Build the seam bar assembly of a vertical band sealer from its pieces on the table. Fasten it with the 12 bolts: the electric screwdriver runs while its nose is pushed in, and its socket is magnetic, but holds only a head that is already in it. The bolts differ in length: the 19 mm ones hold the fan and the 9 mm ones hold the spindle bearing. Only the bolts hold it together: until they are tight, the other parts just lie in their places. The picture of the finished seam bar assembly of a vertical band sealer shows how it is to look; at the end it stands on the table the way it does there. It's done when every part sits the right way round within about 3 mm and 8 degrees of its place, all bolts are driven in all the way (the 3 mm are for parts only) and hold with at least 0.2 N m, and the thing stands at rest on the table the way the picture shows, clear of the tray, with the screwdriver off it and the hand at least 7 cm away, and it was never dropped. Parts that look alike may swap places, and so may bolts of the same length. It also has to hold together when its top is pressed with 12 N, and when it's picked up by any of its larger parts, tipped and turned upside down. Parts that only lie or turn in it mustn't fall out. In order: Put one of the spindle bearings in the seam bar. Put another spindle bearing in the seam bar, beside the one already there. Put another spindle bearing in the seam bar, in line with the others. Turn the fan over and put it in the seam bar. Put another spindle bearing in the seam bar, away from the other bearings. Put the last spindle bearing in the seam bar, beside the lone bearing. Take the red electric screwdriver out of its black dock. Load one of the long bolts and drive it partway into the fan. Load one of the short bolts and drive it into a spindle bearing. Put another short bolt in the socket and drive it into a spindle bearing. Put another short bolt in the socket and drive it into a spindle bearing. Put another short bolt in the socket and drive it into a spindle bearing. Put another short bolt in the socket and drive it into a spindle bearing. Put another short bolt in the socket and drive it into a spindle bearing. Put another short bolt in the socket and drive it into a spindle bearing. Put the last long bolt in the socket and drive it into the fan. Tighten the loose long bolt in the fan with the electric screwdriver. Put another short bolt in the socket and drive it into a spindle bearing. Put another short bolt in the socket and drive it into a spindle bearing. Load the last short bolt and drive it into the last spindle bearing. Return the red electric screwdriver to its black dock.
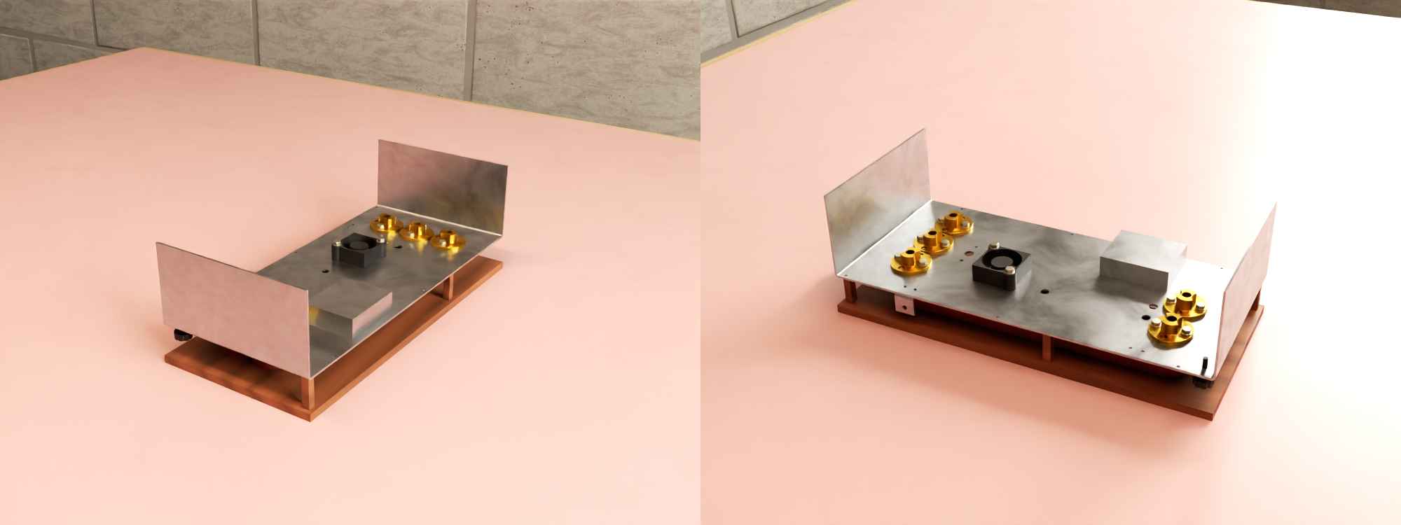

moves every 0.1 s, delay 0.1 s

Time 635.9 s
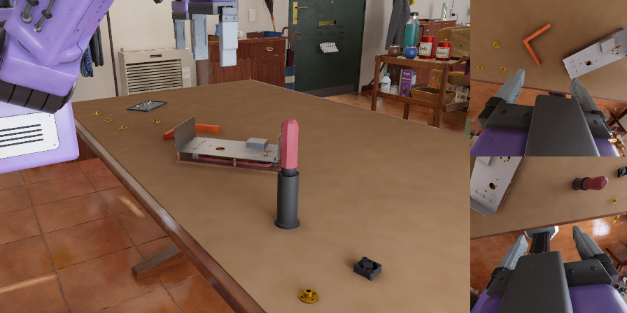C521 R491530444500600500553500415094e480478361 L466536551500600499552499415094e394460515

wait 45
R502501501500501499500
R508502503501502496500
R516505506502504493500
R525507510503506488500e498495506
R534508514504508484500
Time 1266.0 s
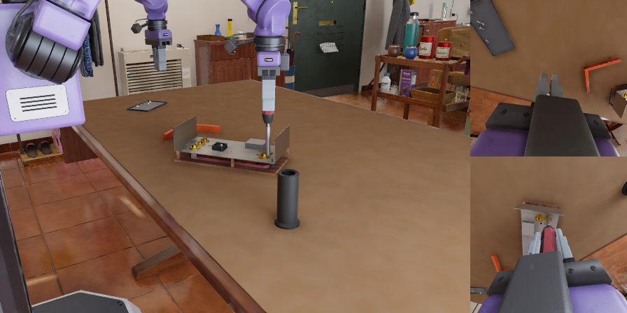C521 R519564489500600500495500400028e457464454 L435559612501600499565499424009e369461582

hold
hold
hold
R501507500
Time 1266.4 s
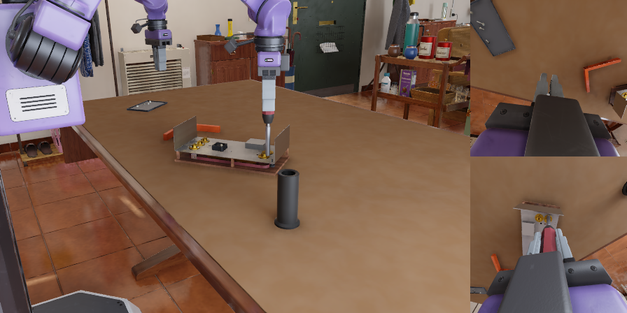C521 R519564489500600500495500400028e458464454 L434559612501600499565499424009e369461582

hold
hold
hold
hold
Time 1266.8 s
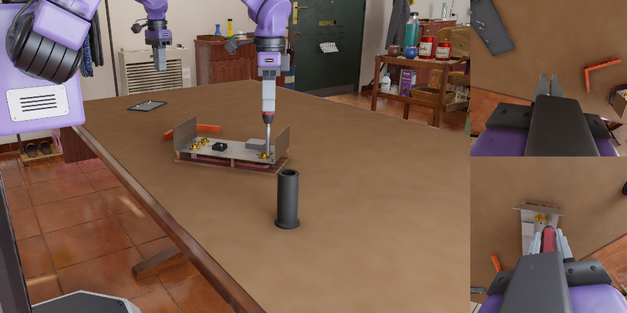C521 R519564489500600500495500400028e458464455 L434559612501600499565499424009e369461582

R500507500
hold
hold
R501507500
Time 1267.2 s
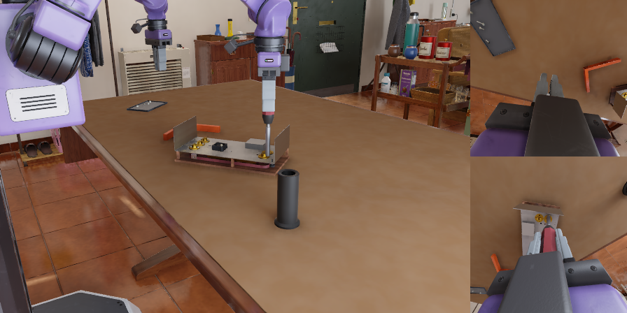C521 R519564489500600500495500400028e457464455 L434559612501600499565499424009e369461582

hold
hold
hold
hold
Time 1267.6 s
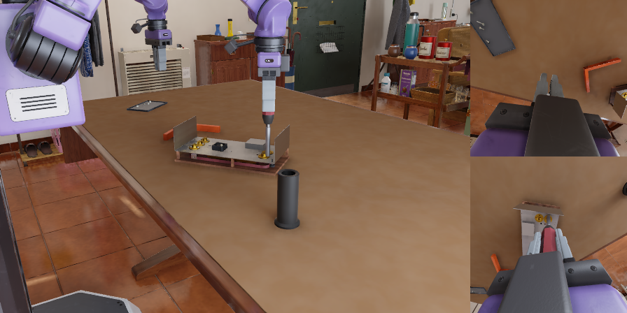C521 R519564489500600500495500400028e458464455 L434559612501600499565499424009e369461582

hold
R500507500
hold
hold
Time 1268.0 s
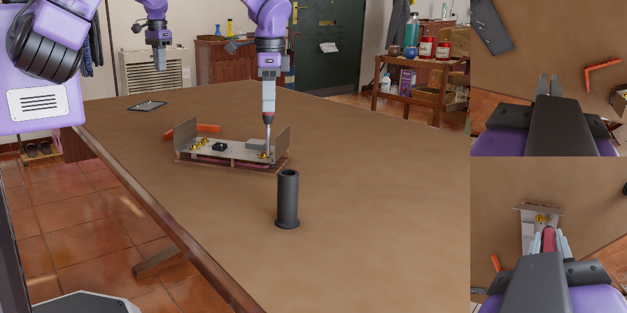C521 R519564489500600500495500400028e458464455 L434559612501600499565499424009e369461582

R501507500
hold
hold
hold
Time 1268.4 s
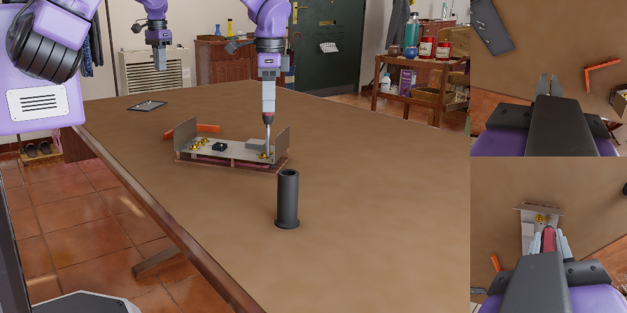C521 R519565489500600500495500400028e458464455 L434559612501600499565499424009e369461582

hold
R500507500
hold
hold
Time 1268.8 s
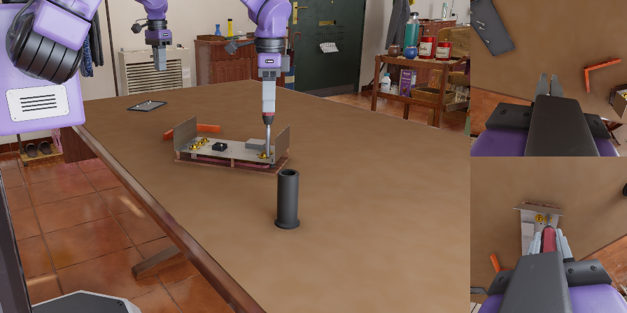C521 R519565489500600500495500400028e458464455 L434559612501600499565499424009e369461582

hold
hold
hold
hold
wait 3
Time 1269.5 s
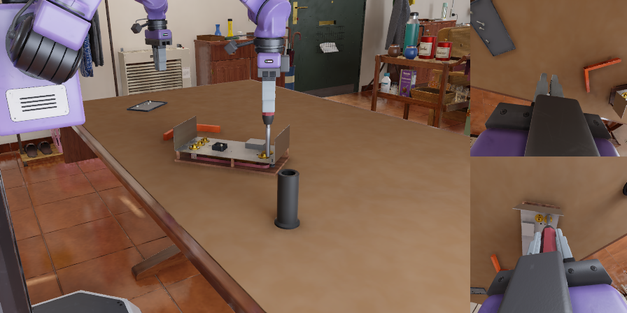C521 R519565489500600500495500400028e458464455 L434559612501600499565499424009e369461582

Re496502515
hold
hold
hold
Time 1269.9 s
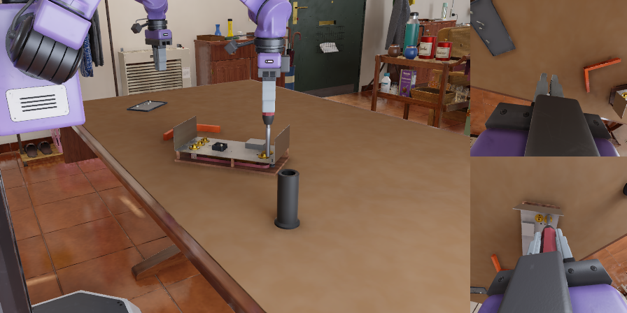C521 R519565489500600500495500400028e456464458 L435559612501600499565499424009e369461582

hold
hold
R501505499
R501502500
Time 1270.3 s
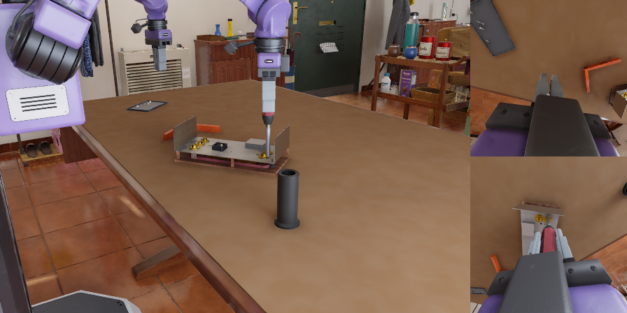C521 R519565489500600500495500400028e456464458 L434559612501600499565499424009e369461582

R500500500
R500497500
R500495500
R500492500
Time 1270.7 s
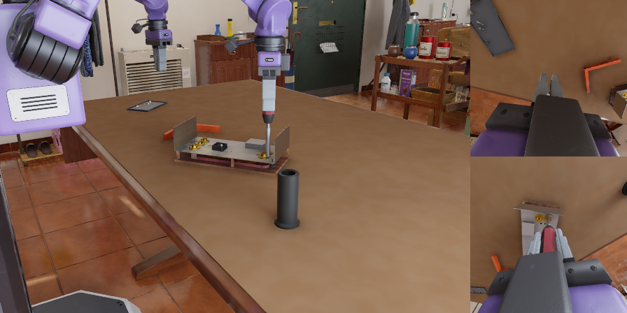C521 R519564489500600500495500400028e455464458 L435559612500600499565499424009e369461582

R500490500
R500488500
hold
hold
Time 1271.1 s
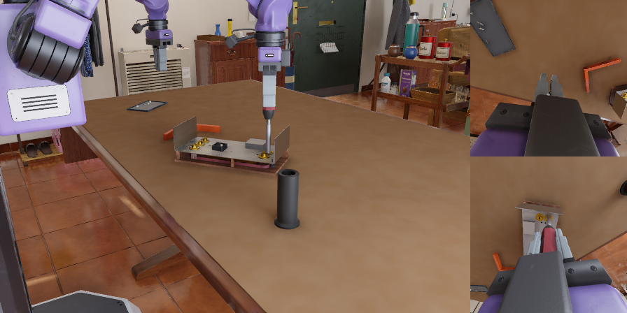C521 R519561489500600500494500400028e454463457 L435559612500600499565499424009e369461582

hold
hold
hold
hold
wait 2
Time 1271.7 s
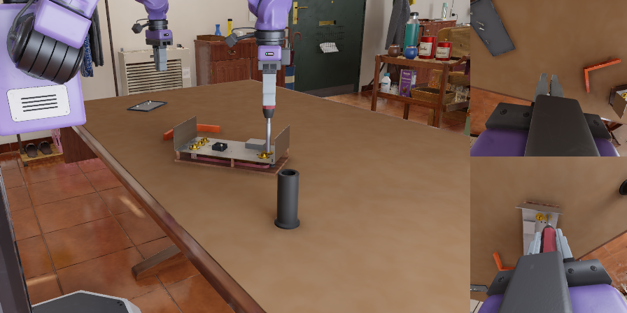C521 R519561489500600500494500400028e454463457 L435559612500600499565499424009e369461582

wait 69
L498501502501498500500
L496504506501496499500
L491510513502492498500
L486516521503488497500
